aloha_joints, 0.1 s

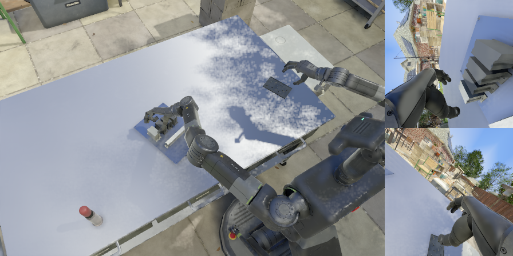R joints 70 77 -58 121 55 -45 39, 521 -294 255, 41 11 -91, 87 24 42, 66, tips 15 6 124, 24 87 125, 6 87 125, -10 41 66, -21 40 59. L joints 94 20 -122 49 50 -75 49, 672 383 100, -21 70 -68, -95 -32 -3, 68, tips 15 -5 124, 24 -88 126, 6 -88 125, -10 -41 65, -22 -40 59. Torso joints 252. Base. Camera 25 593 1244, 41 -28 -87, -50 -87 4
[1.638, 0.353, -2.121, 0.847, 0.872, -1.301, 0.864, 0.70, 0.015, -0.005, 0.124, 0.024, -0.088, 0.126, 0.006, -0.088, 0.125, -0.010, -0.041, 0.065, -0.022, -0.040, 0.059, 1.215, 1.352, -1.019, 2.111, 0.960, -0.787, 0.681, 0.69, 0.015, 0.006, 0.124, 0.024, 0.087, 0.125, 0.006, 0.087, 0.125, -0.010, 0.041, 0.066, -0.021, 0.040, 0.059, 0.252, 0.000, 0.000, 0.000]

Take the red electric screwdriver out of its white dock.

[1.638, 0.353, -2.121, 0.847, 0.872, -1.302, 0.864, 0.70, 0.015, -0.005, 0.124, 0.024, -0.088, 0.126, 0.006, -0.089, 0.126, -0.010, -0.040, 0.066, -0.021, -0.039, 0.060, 1.215, 1.353, -1.019, 2.112, 0.960, -0.787, 0.682, 0.69, 0.015, 0.007, 0.124, 0.023, 0.086, 0.125, 0.006, 0.087, 0.125, -0.010, 0.040, 0.065, -0.021, 0.040, 0.059, 0.252, 0.000, 0.000, 0.000]
